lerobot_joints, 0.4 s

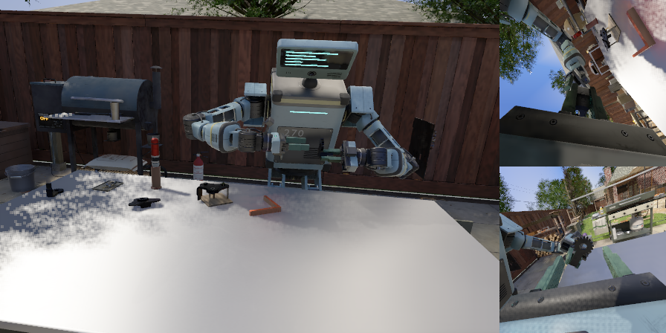R joints 98 52 -78 106 -12 37 -86, 494 -61 274, 0 100 0, 100 0 -9, 72. L joints 61 38 -41 113 122 -45 162, 447 25 224, -1 -100 0, 70 -1 -71, 20. Torso joints 389. Base. Camera 1684 -258 522, -96 0 -28, -1 100 5
{"right_j1.pos": 97.8, "right_j2.pos": 51.7, "right_j3.pos": -78.2, "right_j4.pos": 105.5, "right_j5.pos": -12.3, "right_j6.pos": 37.5, "right_j7.pos": -86.2, "right_grip.pos": 66, "left_j1.pos": 61.2, "left_j2.pos": 38.0, "left_j3.pos": -40.9, "left_j4.pos": 112.7, "left_j5.pos": 122.2, "left_j6.pos": -44.6, "left_j7.pos": 162.2, "left_grip.pos": 18, "t1.pos": 388.9, "forward.pos": 0.0, "left.pos": 0.0, "turn_left.pos": 0.0}

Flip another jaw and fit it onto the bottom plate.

{"right_j1.pos": 97.8, "right_j2.pos": 51.8, "right_j3.pos": -78.2, "right_j4.pos": 105.5, "right_j5.pos": -12.3, "right_j6.pos": 37.5, "right_j7.pos": -86.2, "right_grip.pos": 66, "left_j1.pos": 61.8, "left_j2.pos": 37.1, "left_j3.pos": -41.9, "left_j4.pos": 112.8, "left_j5.pos": 121.0, "left_j6.pos": -43.6, "left_j7.pos": 163.0, "left_grip.pos": 0, "t1.pos": 388.9, "forward.pos": -0.1, "left.pos": -0.1, "turn_left.pos": 0.0}
